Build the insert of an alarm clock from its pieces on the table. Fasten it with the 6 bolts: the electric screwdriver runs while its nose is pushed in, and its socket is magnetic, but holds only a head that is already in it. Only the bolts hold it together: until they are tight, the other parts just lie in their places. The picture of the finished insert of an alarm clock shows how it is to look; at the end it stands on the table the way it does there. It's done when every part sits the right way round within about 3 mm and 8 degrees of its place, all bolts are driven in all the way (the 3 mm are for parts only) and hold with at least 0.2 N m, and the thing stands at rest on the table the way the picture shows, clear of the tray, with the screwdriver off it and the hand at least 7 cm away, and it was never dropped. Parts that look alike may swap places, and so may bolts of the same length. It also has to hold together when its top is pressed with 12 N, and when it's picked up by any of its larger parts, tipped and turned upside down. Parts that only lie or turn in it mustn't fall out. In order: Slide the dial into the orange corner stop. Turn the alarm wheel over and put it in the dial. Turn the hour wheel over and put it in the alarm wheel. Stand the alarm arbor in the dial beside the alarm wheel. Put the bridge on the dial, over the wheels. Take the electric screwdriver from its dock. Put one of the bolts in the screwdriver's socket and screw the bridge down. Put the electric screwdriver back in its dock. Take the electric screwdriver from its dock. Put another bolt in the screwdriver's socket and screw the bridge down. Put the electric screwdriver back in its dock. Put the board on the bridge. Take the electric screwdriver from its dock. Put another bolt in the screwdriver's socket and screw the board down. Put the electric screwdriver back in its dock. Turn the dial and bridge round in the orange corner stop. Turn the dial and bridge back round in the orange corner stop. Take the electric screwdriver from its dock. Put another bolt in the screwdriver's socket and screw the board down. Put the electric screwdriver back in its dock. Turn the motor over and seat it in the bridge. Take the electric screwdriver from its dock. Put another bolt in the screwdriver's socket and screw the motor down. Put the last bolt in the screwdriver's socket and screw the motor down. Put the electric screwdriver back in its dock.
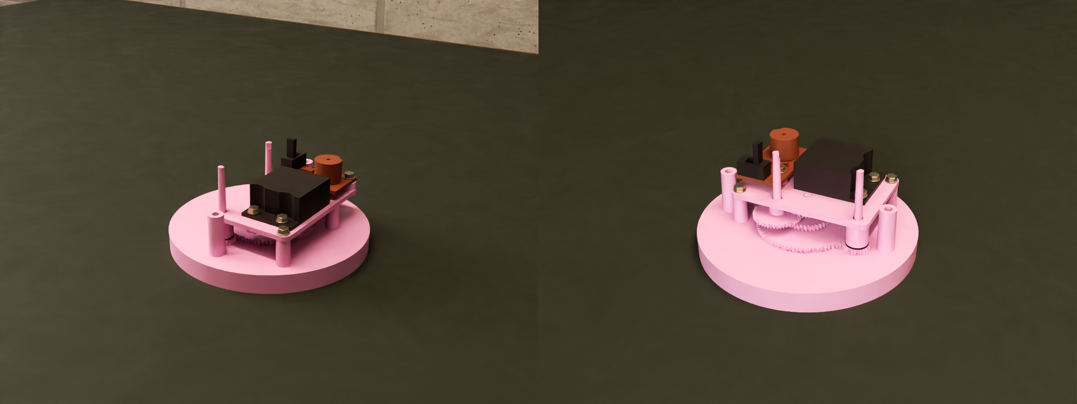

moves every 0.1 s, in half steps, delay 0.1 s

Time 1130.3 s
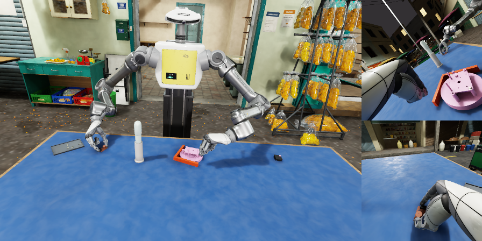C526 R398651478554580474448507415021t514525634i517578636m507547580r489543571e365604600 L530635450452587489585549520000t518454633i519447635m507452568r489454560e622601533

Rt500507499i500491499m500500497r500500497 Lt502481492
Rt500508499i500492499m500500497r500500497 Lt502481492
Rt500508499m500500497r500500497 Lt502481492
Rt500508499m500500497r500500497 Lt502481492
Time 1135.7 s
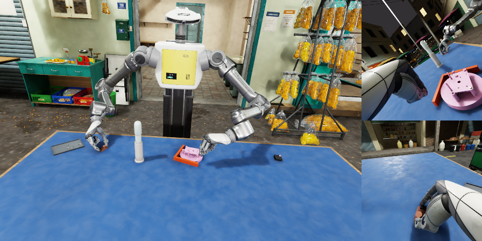C526 R399651478554580474448507415021t514525634i517577636m507548569r489545562e365604600 L530635450452587489585549520000t518454633i519447635m507452568r489454560e622601533

Rt500507499 Lt502481492
Rt500507499 Lt502481492
Rt500508499 Lt502481492
Rt500508499 Lt502481492
Rt500508499 Lt502481492
Rt500507498 Lt502481492
Rt500507498 Lt502481492
Rt500507498 Lt502481492
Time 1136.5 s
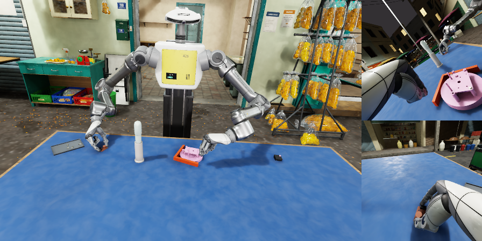C526 R399651478554580474448507415021t514525634i517576636m507548569r489545562e365604600 L530635450452587489585549520000t518454633i519447635m507452568r489454560e622601533

Rt500508499 Lt502481492
Rt500508499 Lt502481492
Rt500507499 Lt502481492
Rt500507499 Lt502481492
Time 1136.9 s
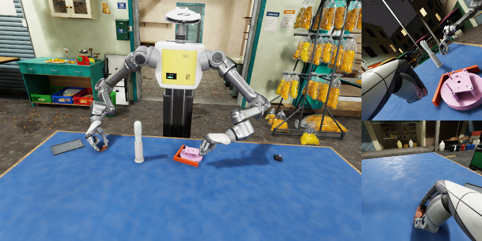C526 R399651478554580474448507415022t514525634i517576636m507548569r489545562e365604600 L530635450452587489585549520000t518454633i519447635m507452568r489454560e622601533

Rt500507499 Lt502481492
Rt500508499 Lt502481492
Rt500508499 Lt502481492
Rt500508499 Lt502481492
Rt500507498 Lt502481492
Rt499507498 Lt502481492
Rt499507498 Lt502481492
Rt499508499 Lt502481492
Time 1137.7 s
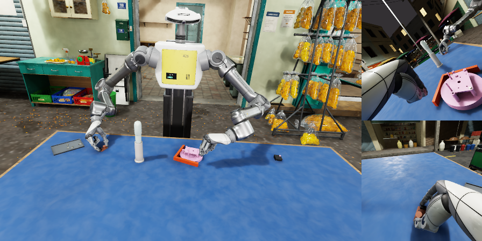C526 R399651478554580474448507415021t514525634i517576636m507548569r489545562e365604600 L530635450452587489585549520000t518454633i519447635m507452568r489454560e622601533

Rt499508499 Lt502481492
Rt499508499 Lt502481492
Rt499508499 Lt502481492
Rt499507499 Lt502481492
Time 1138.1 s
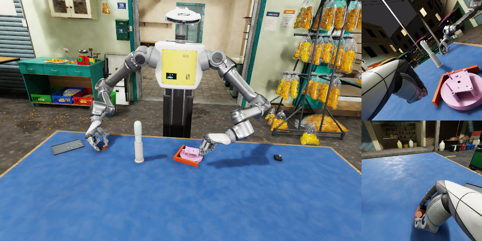C526 R399651478554580474448507415021t514525634i517576636m507548569r489545562e365604600 L530635450452587489585549520000t518454633i519447635m507452568r489454560e622601533

Rt499507498 Lt502481492
Rt499508498 Lt502481492
Rt499508498 Lt502481492
Rt499507499 Lt502481492
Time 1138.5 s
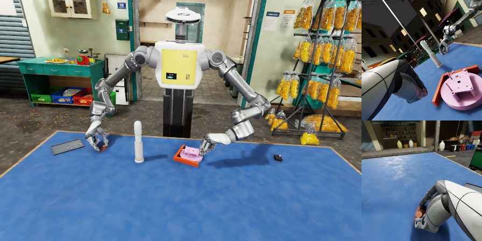C526 R399651478554580474448507415022t514525634i517576636m507548569r489545562e365604600 L530635450452587489585549520000t518454633i519447635m507452568r489454560e622601533

Rt499507499 Lt502481492
Rt499507499 Lt502481492
Rt499508499 Lt502481492
Rt499508499 Lt502481492
Rt499508499 Lt502481492
Rt499508498 Lt502481492
Rt499508498 Lt502481492
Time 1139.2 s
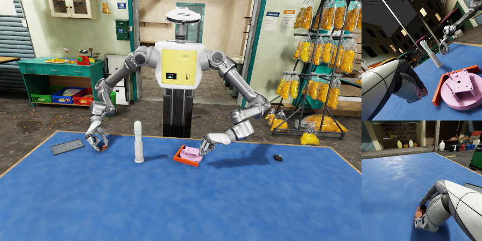C526 R399651478554580474448507415021t514525634i517576636m507548569r489545562e365604600 L530635450452587489585549520000t518454633i519447635m507452568r489454560e622601533

Rt499507498 Lt502481492
Rt499507499 Lt502481492
Rt499507499 Lt502481492
Rt499508499 Lt502481492
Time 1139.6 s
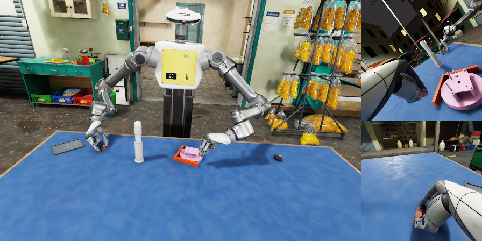C526 R399651478554580474448507415021t514525634i517576636m507548569r489545562e365604600 L530635450452587489585549520000t518454633i519447635m507452568r489454560e622601533

Rt499508499 Lt502481492
Rt499508499 Lt502481492
Rt499508498 Lt502481492
R500502503t499508498 Lt502481492
R500498503t499507498 Lt502481492
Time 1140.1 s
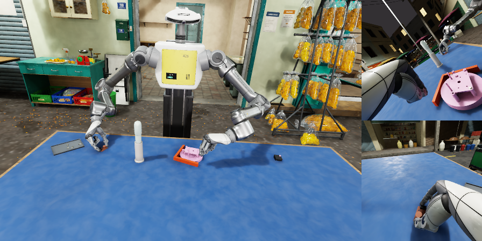C526 R399651478554580474448507415021t514525634i517576636m507548569r489545562e365604600 L530635450452587489585549520000t518454633i519447635m507452568r489454560e622601533

R503492502t499507499 Lt502481492
R516484501500498500500t499507499 Lt502481492
R534478500t499508499 Lt502481492
R563478500500496500500t499508499 Lt502481492
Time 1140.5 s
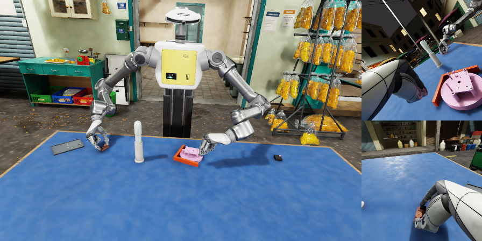C526 R401649479554580475449507414022t514524634i516576635m507548569r489545562e365604599 L530635450453587489585549520000t518454633i519447635m507452568r489454560e622601533

R585480501500494500500t499508499e523532477 Lt502481492
R596482499498494499500t499508498 Lt502481492
R601484495498494499500t499508498 Lt502481492
R604484495500492500500t499508498e541546455 Lt502481492
